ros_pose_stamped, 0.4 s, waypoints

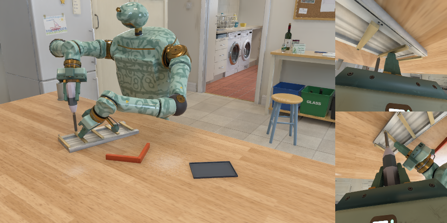R 627 58 939, 40 34 -85, -64 77 1, 33. L 640 117 798, 16 -65 -74, 97 23 0, 0. Base. Camera 1323 1032 1286, -77 -55 -33, -58 81 1
right_pose: {position: {x: 0.6273, y: 0.0582, z: 0.9392}, orientation: {x: -0.325, y: 0.906, z: 0.097, w: 0.253}}
right_gripper: {position: 0.0331}
left_pose: {position: {x: 0.6398, y: 0.1171, z: 0.7980}, orientation: {x: 0.579, y: 0.732, z: -0.222, w: 0.282}}
left_gripper: {position: 0.0000}
base: {forward: 0.0000, left: 0.0000, turn_left: 0.000}

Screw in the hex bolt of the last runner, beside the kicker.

right_pose: {position: {x: 0.6304, y: 0.0595, z: 0.9395}, orientation: {x: -0.325, y: 0.906, z: 0.095, w: 0.253}}
right_gripper: {position: 0.0231}
left_pose: {position: {x: 0.6397, y: 0.1166, z: 0.7953}, orientation: {x: 0.578, y: 0.733, z: -0.223, w: 0.280}}
